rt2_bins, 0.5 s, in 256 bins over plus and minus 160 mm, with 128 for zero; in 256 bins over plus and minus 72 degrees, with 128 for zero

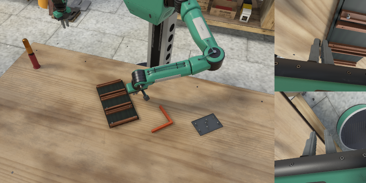R 431 -440 160, 0 0 -100, -100 5 0, 18. L 536 277 82, -19 -30 -94, 86 -50 -1, 6. Base. Camera 1186 827 1122, -49 -40 -77, -64 77 0

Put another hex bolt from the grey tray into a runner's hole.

0 128 128 128 128 128 128 213 141 82 111 111 138 127 246 128 128 128
